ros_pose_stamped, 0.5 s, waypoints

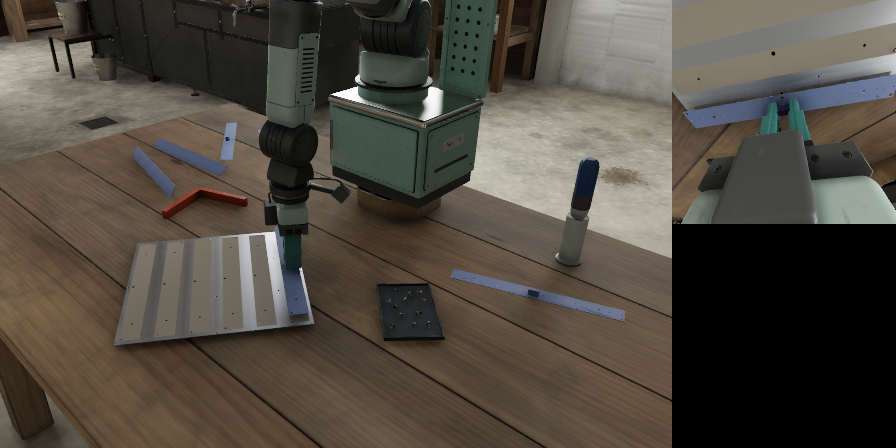R 378 60 38, 1 0 -100, -59 -81 0, 17. Camera 975 748 609, -63 -61 -48, -70 72 0
pose: {position: {x: 0.3780, y: 0.0595, z: 0.0375}, orientation: {x: -0.951, y: 0.310, z: -0.004, w: 0.000}}
gripper: {position: 0.0167}

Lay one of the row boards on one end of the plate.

pose: {position: {x: 0.3789, y: 0.0603, z: 0.0257}, orientation: {x: -0.951, y: 0.310, z: -0.004, w: 0.000}}
gripper: {position: 0.0000}
